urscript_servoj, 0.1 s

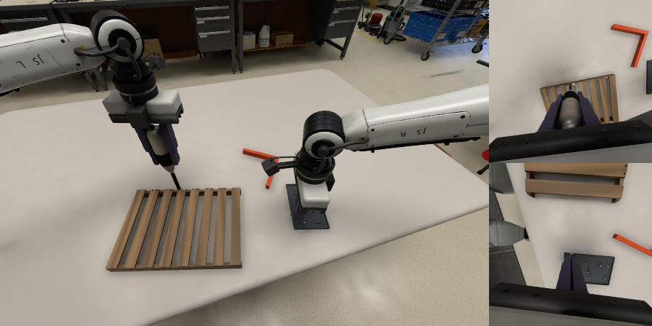R joints 103 31 -117 112 -86 69 -11, 395 -131 52, -2 -5 -100, 100 -3 -2, 2. L joints 98 41 -92 95 -83 94 54, 477 202 165, -3 0 -100, 0 -100 0, 36. Torso joints 312. Base. Head 1 48. Camera 148 2 519, 67 2 -74, 2 -100 0
servoj([1.7942, 0.5386, -2.0507, 1.9469, -1.5088, 1.2111, -0.1974]) # right
rq_move(251) # right
servoj([1.7027, 0.7241, -1.6024, 1.6636, -1.4401, 1.6389, 0.9407]) # left
rq_move(184) # left
set_torso([0.312])
set_base([0.000, 0.000, 0.0000])
set_head([0.0232, 0.8385])

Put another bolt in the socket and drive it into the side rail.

servoj([1.7340, 0.6099, -1.9697, 2.0148, -1.5082, 1.0568, -0.2144]) # right
rq_move(255) # right
servoj([1.6951, 0.7254, -1.6064, 1.6655, -1.4466, 1.6306, 0.9401]) # left
rq_move(203) # left
set_base([0.000, 0.000, 0.0005])
